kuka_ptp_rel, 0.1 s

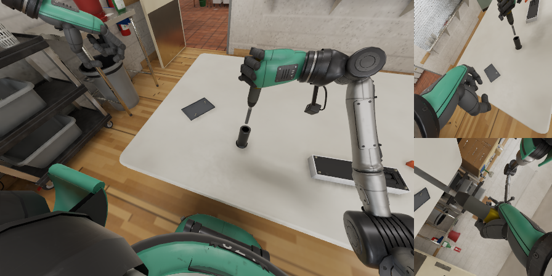R joints 44 13 -22 104 90 -69 -128, 521 71 296, 64 76 -14, -77 64 -2, 0, tips 35 63 103, 20 36 70, 6 36 69, -9 32 63, -22 32 59. L joints 114 99 -80 108 -66 82 153, 406 410 315, 0 0 -100, -76 65 0, 16, tips 17 -25 106, 17 -68 108, 6 -43 74, -10 -41 66, -21 -40 59. Torso joints 214. Base. Head 20 46. Camera 143 28 493, 53 24 -81, 34 -94 -5

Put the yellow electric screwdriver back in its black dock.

R: PTP_REL {A1 -0.46, A2 0.08, A3 0.00, A4 0.00, A5 0.05, A6 0.08, A7 -0.48}
